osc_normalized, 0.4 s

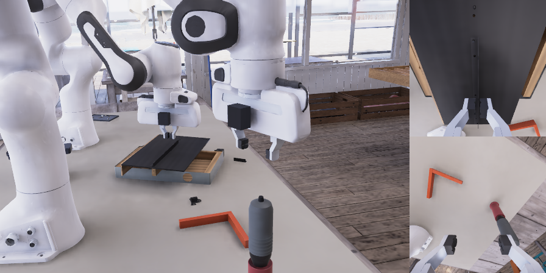R 474 -598 261, 0 1 -100, 42 -91 -1, 60. L 381 -44 125, -3 0 -100, 89 -45 -3, 6. Camera 260 -1189 486, 19 93 -31, 98 -21 -4

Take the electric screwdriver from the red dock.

[-0.137, -0.495, -0.023, 0.001, 0.002, -0.499, -0.65, 0.000, 0.000, 0.000, 0.000, 0.000, 0.000, 0.80]
